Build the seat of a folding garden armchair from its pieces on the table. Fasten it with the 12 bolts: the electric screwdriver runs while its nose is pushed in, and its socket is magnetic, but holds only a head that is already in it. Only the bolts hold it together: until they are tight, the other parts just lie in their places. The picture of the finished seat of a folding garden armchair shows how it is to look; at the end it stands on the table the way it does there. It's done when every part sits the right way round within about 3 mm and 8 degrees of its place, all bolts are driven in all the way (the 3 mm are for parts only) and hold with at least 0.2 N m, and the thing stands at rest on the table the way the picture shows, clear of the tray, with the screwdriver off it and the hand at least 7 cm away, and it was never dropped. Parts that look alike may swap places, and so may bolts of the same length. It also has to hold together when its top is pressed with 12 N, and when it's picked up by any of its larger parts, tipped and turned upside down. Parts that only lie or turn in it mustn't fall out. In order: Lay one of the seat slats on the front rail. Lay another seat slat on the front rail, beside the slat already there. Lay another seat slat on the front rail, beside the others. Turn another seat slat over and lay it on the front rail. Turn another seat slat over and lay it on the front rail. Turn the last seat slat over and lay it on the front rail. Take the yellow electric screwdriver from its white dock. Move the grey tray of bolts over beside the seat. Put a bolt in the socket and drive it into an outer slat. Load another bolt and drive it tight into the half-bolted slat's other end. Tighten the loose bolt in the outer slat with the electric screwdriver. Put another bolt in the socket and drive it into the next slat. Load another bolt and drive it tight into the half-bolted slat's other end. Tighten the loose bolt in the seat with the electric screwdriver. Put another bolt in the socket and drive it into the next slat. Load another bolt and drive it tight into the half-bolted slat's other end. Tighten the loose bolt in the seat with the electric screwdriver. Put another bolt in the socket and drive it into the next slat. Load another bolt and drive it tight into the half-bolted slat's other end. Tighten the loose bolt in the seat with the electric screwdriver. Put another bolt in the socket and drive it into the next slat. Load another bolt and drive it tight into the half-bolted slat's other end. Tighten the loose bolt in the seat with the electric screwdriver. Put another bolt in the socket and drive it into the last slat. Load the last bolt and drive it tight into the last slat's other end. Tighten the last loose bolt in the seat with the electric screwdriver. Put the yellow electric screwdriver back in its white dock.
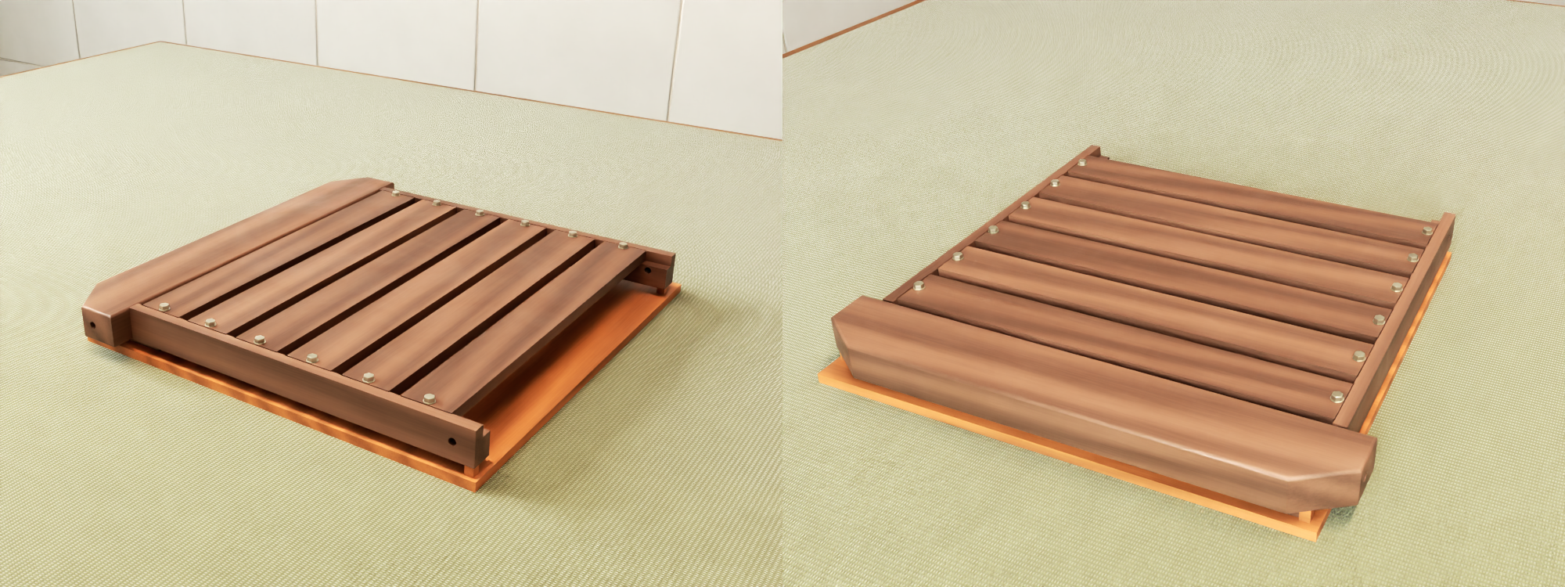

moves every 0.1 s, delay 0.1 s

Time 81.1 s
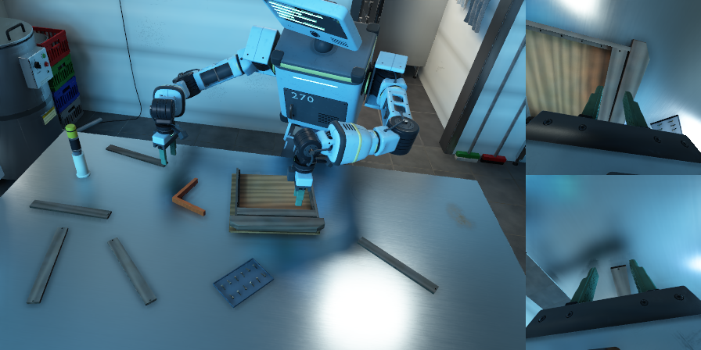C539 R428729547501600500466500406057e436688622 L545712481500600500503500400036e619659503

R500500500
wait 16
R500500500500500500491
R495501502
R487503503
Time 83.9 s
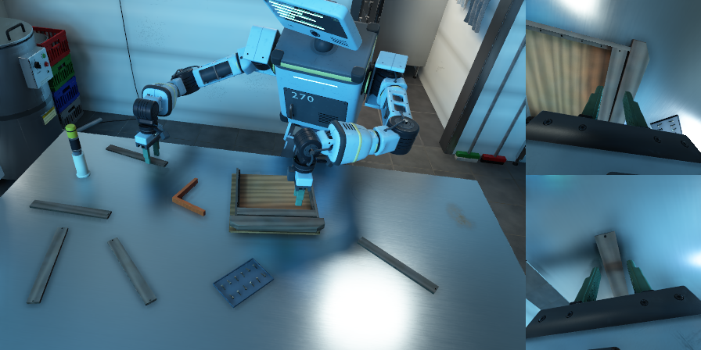C539 R410734552500600499465499406048e434685625 L545712481500600500503500400036e619658503

R495505502
hold
hold
R500500500500500500467
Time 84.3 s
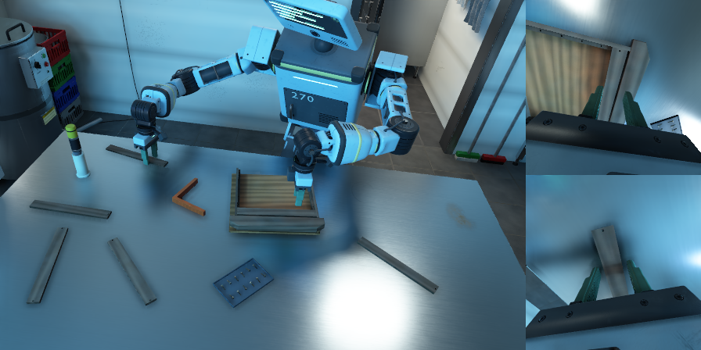C539 R409735553500600499465499406048e435686625 L545712481500600500503500400036e619658503

hold
hold
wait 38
L501499500
R501493499 L508493498500497501500
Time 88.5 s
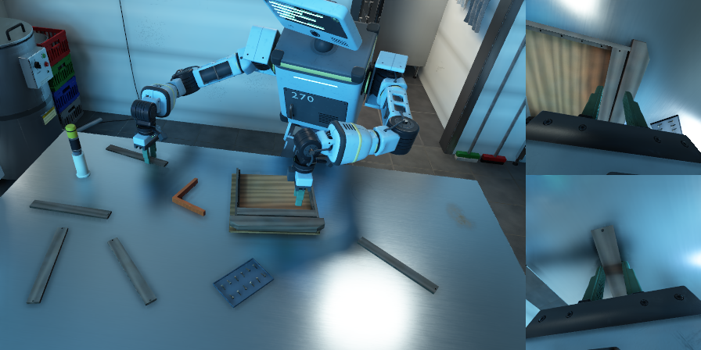C539 R409735553500600499465499406031e435686625 L545712481500600500503500400036e619658503

R501483499 L516485496499492502500
R502473498500497500500 L526475494499488503500
R505468495500494499500 L534467493499485503500
R514469487499485497500 L538464491499484503500
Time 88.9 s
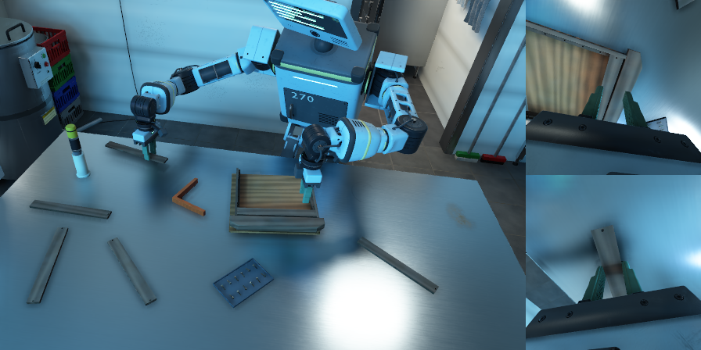C539 R409727552500600499467499405031e434683624 L553704479496600498516499401036e630655502

R525473479498475496500 L538464491499483503500
R531482473498468496500e502495478 L538464490500483503500e535483505
R533490471497466496500e502493478 L538463490499483504500
R535497472497465496500 L537464491499483503500
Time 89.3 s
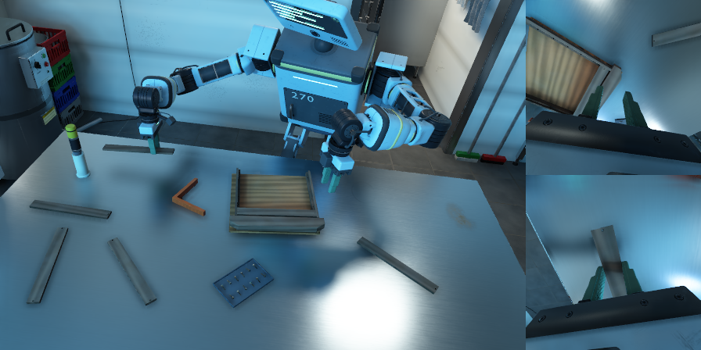C539 R422717541507600498511497401031e434681615 L571687474491599495543499410036e646648504

R535499474497465496500 L536465492499484503500
R535500474496466497500 L531469492499486503500
R535500475496466497500 L526475494499489502500
R536499476496465498500e505495479 L515486497500493501500
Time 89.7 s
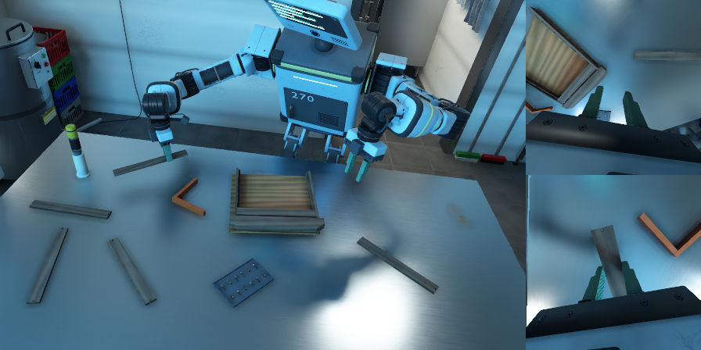C539 R435717531513599497553491416031e437682605 L584675471489599491559500420036e656644507

R536499477495465498500 L505495499
R536499477495466499500e509496478 L501500500
R536500477495466499500
R537500479495466500500
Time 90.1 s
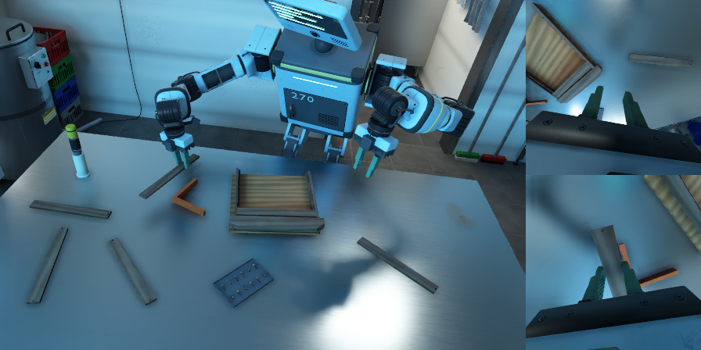C539 R450717521516599498588485454031e441680595 L586672471488599491563500422036e657643508

R538501480496465500500
R537500480496465500500
R537500481495466500500
R538500482495466501500
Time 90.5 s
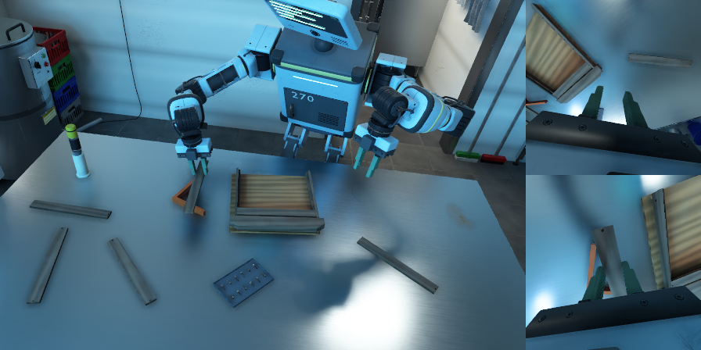C539 R466717512517599501599483505031e448681585 L586672471489599491563500422036e657643508

R539500483495465502500
R539500483495465502500
R538500484496466502500
R538500485496466502500e520492477
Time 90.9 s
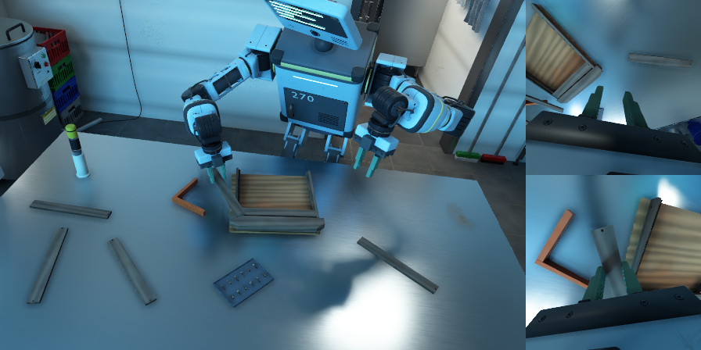C539 R482717504513599502583488554031e456680575 L586672471489599491563500422036e657643508

R539500485496465502500
R540500486496465503500
R540500487497466504500
R539501487497466504500
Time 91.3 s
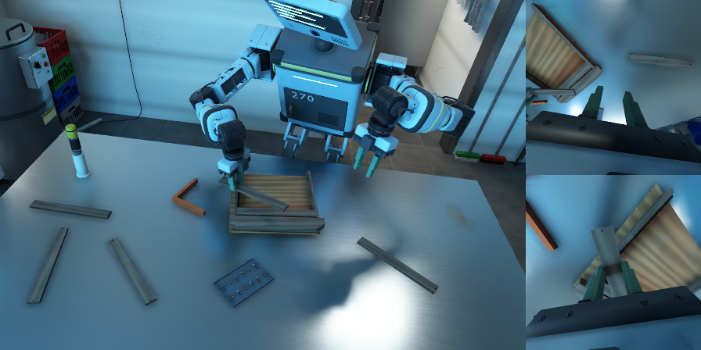C539 R499717498508600502546494589031e466677565 L586672471489599491563500422036e657643508

R539505488497467504500
R532508491497473504500
R523511494498481503500
R511508497499490501500
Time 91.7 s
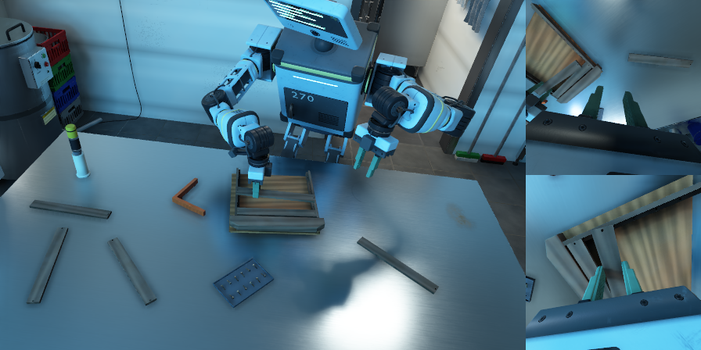C539 R514720493501600501504499600031e476676559 L586672471489599491563500422036e657643508

R504504499 L499500500
hold
R500500500500500500500
hold
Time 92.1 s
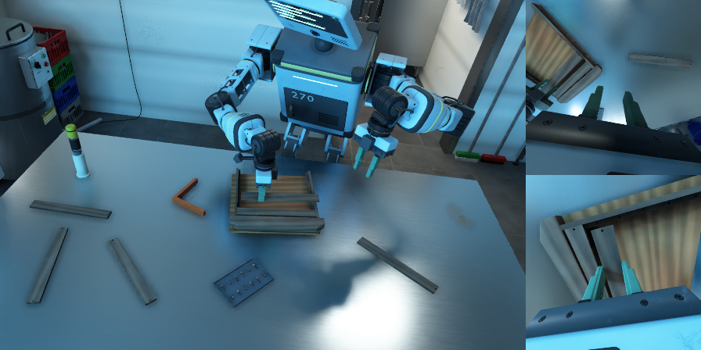C539 R516721493501600500498500600031e477676559 L586672471489599491563500422036e657643508

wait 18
R499502501500499499500
R496506501500499497500
R495509501499499496500
R495509500499500497500
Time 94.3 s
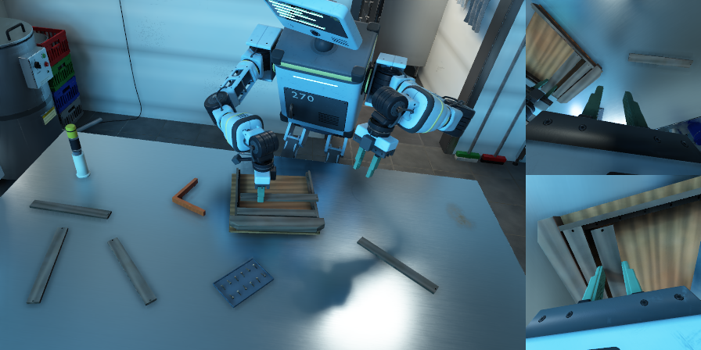C539 R515724493504600500497500600031e475678560 L586672471489599491563500422036e657643508

R497508500500500498500
R499507500
R498505500
R497503500
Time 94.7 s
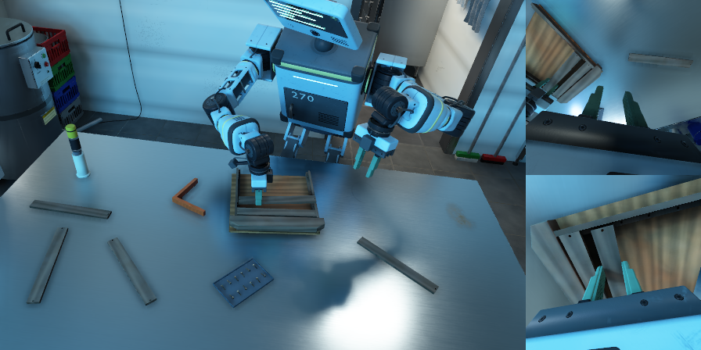C539 R514726493506600500497500600031e474679561 L586672471489599491563500422036e657643508

R496501500
R498501500
R499501500499500502500
R499503500500500503500
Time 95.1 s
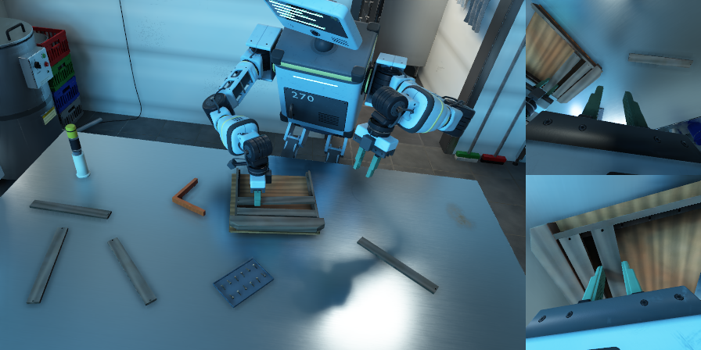C539 R513727493505600500497501600031e474680561 L586672471489599491563500422036e657643508

R500503500500500503500
R500503500
R500503500500500502500
R500502500500500501500
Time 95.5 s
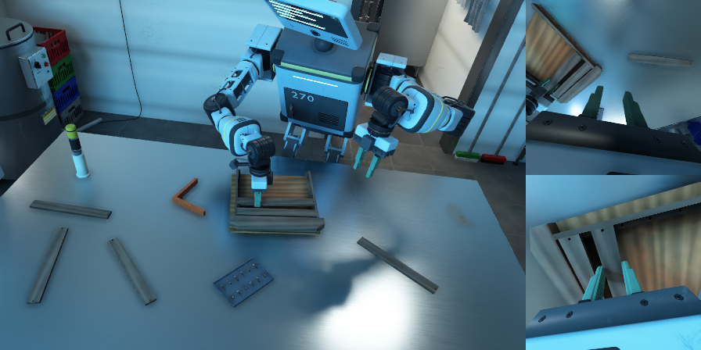C539 R513728493501600500497500600031e475680561 L586672471489599491563500422036e657643508

hold
hold
hold
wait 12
R500501500500500499515
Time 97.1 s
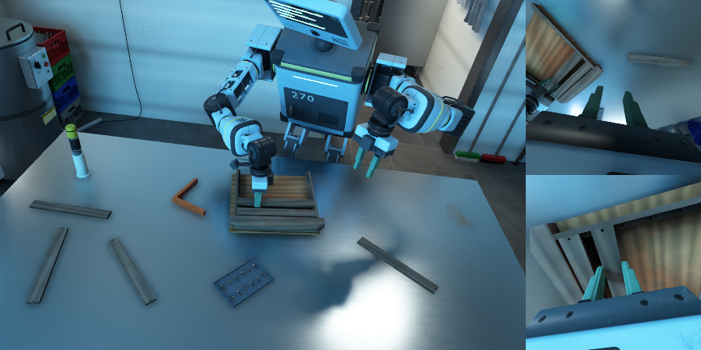C539 R513728493500600500497500600031e475680560 L586672471489599491563500422036e657643508

R500501500500500499506
hold
hold
hold
hold
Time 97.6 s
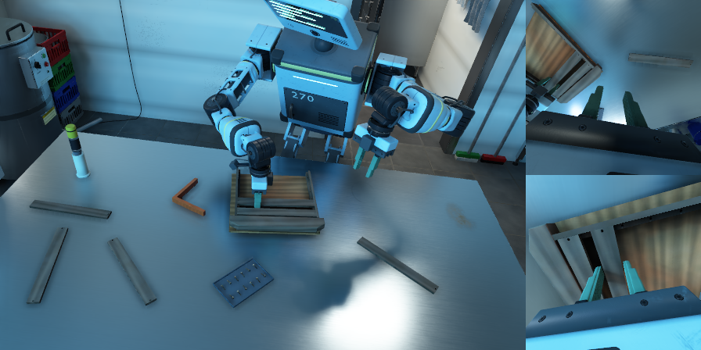C539 R513728493501600500497500600037e475680561 L586672471489599491563500422036e657643508

R504500500498500500500
R512499501495500500500
R520498502492499500500
R529497502490499500500e500503501
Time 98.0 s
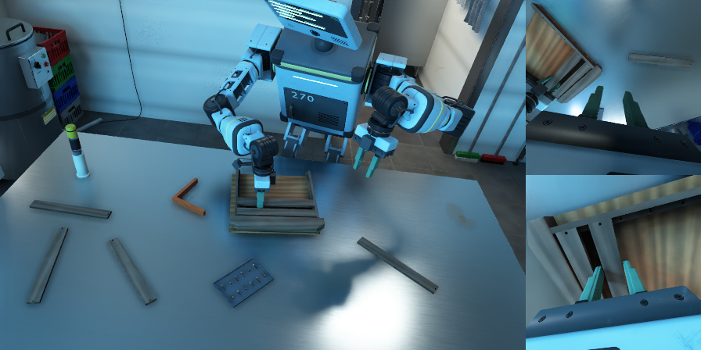C539 R518728493501600493497507600037e475681561 L586672471489599491563500422036e657643508

R531497502489500500500
R527497501490500499500
R518498500493500499500
R508499497
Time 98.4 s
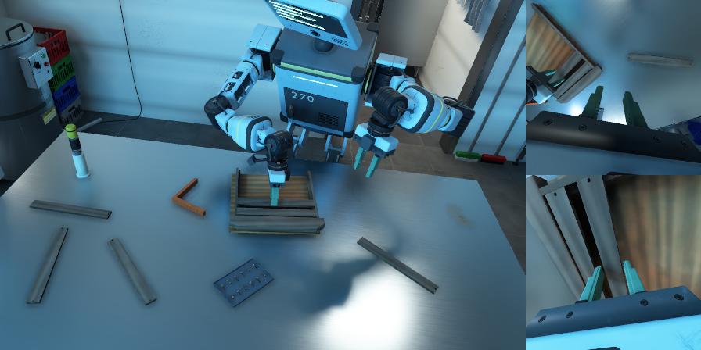C539 R528727494501598479497521598037e476683561 L586672471489599491563500422036e657643508

R503500494
R501500493
R500500494
R500500495
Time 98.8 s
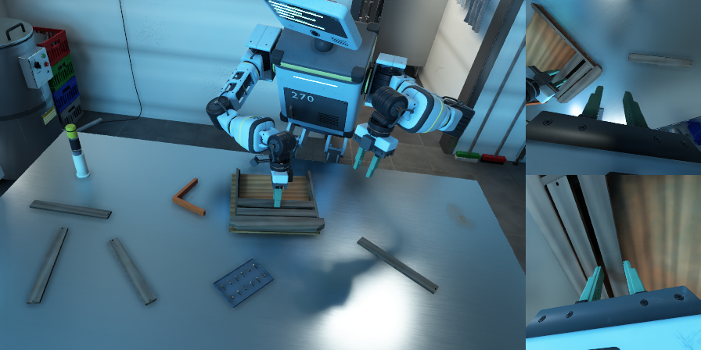C539 R529727491501598479497521598037e478682560 L586672471489599491563500422036e657643508

R500500497
hold
R499497500
R499493501
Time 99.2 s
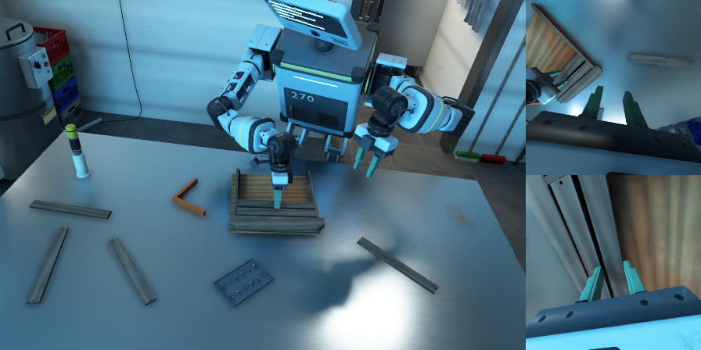C539 R529726490501598479497521598037e478682560 L586672471489599491563500422036e657643508

R495488501502500500500
R486484500506499500500
R477481499509499501500
R471479498511500501500
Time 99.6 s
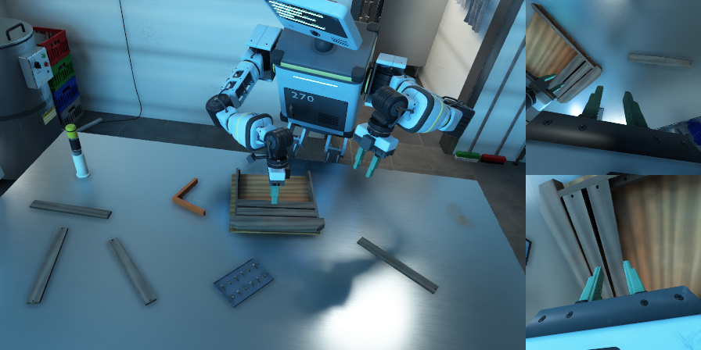C539 R524720490501599486496514599037e477677559 L586672471489599491563500422036e657643508

R472479497511500500500
R477483498509500500500
R486489499506500501500
R494495499
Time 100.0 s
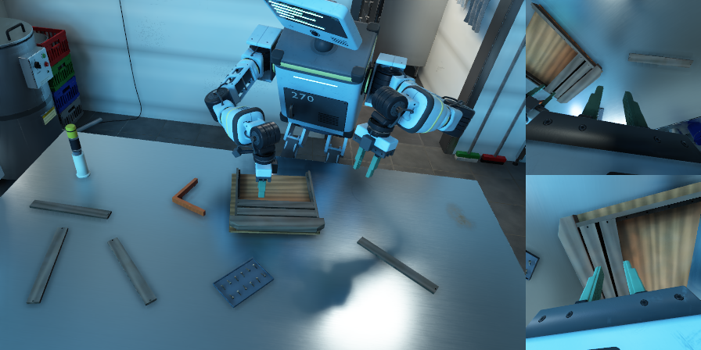C539 R514712490501600500496500600037e477671557 L586672471489599491563500422036e657643508

hold
hold
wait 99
L500501500500499500520
L502508499501493500500
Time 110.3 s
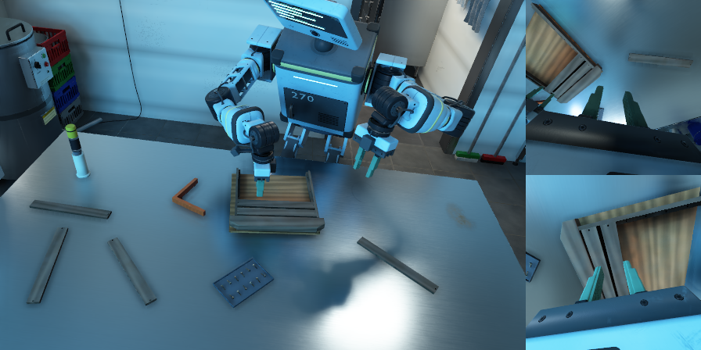C539 R514712490500600499496501600037e477671557 L586672471489599491563500422036e657643508

L503517498501486500500
L504527496502478500500
L505533495503472500500e503510500
L505537496503469500500
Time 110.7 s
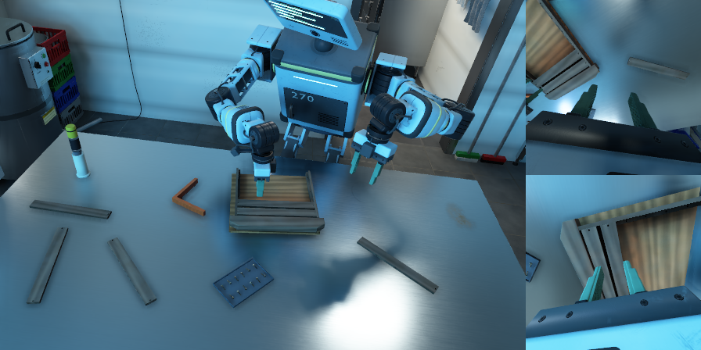C539 R514712490501600499496501600037e477671557 L587681470491599491580502440056e659647508

L505537496503468500500
L506538496503468500500
L506538496503468500500
L506538496503468500500
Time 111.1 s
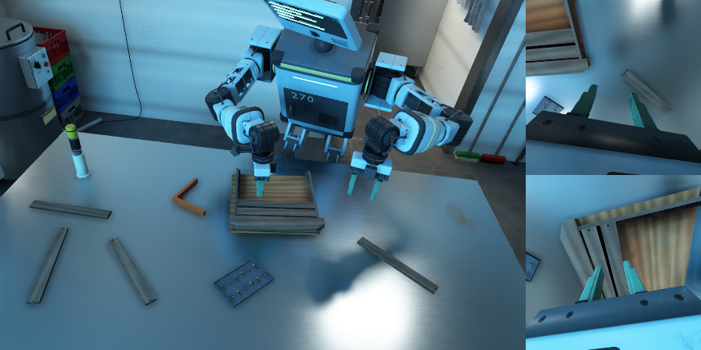C539 R514712490501600499496501600037e477671557 L590697468495600492599503483056e659654508

L505537496503468500500e499513500
L505537496503468500500
L505538497503468500500
L505538497503468500500
